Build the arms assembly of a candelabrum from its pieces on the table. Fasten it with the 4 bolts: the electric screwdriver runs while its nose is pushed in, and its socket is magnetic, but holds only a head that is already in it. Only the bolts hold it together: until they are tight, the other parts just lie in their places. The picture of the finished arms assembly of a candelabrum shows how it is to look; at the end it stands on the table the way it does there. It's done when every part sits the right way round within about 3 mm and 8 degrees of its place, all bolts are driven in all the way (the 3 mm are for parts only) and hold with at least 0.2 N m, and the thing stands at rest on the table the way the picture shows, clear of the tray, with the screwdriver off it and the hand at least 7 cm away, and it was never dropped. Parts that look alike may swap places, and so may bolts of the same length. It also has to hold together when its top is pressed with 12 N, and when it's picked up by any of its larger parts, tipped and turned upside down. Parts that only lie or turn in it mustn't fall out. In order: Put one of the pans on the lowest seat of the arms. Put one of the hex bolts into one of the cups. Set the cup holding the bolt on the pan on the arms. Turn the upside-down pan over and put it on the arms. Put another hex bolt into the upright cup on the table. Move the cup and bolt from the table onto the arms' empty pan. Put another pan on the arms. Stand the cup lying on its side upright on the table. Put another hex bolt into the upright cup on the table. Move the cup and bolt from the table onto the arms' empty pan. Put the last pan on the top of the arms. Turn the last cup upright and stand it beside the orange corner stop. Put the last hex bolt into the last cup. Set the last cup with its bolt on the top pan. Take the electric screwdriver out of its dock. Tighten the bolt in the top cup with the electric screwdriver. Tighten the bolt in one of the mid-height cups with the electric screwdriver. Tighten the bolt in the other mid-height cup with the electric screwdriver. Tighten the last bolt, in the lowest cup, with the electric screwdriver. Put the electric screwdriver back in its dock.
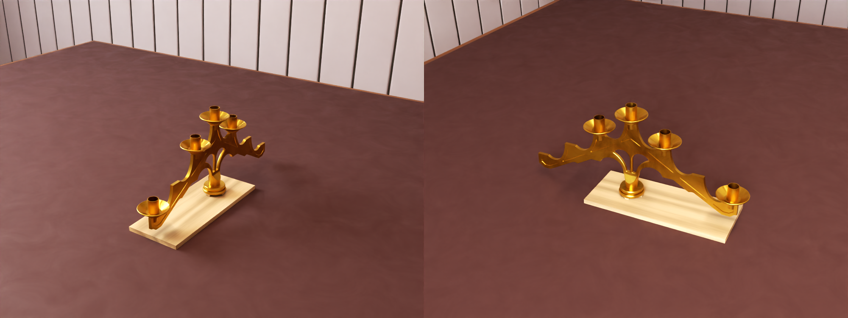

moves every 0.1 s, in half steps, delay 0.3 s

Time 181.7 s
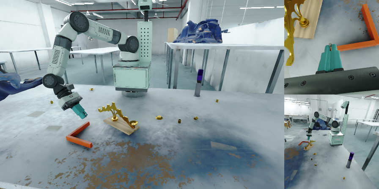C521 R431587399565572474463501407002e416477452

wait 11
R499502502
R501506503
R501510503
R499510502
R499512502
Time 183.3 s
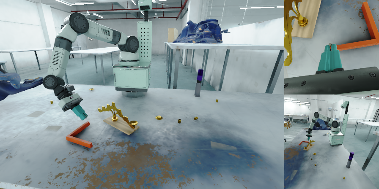C521 R430589399565572474463501407002e415478451

R499512502
R500510500
R500508500
R500506500
R500504500
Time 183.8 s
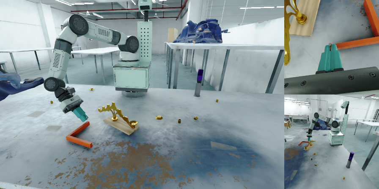C521 R430592399565572474463501407002e415480451

R500504500
hold
R500502500
hold
R500502500
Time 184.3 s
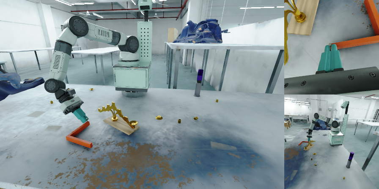C521 R431593400565572474463501407002e415481451

hold
R500504500
hold
R500500500
hold
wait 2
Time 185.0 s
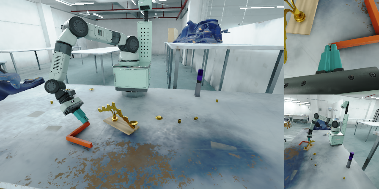C521 R430594399565572474462501407002e414482451

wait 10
R500500500500500500513
hold
hold
hold
hold
hold
hold
hold
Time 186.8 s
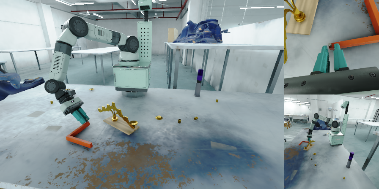C521 R430594399565572474462501407015e414482451

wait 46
R500500500501500503500
R500498500503500508500
R500496500505500512500
R500496500506500514500
R497498501507500517500
R497494501508500520500
R499494502511500523500
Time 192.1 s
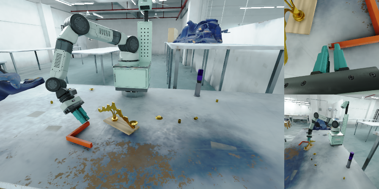C521 R430593400559578477462501407015e418478449

R500494500511500528500
R500494500511500528500
R499494502511500528500
R499494502512500529500
R500494500512500529500
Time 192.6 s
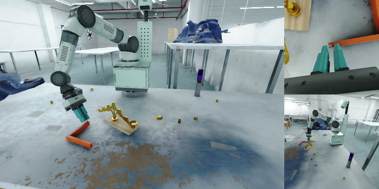C521 R430592400539591485462501407015e430468444

R500496500512500526500
R498494499510500525500
R500496500509498522500
R502496501508500520500
R499496502506500514500
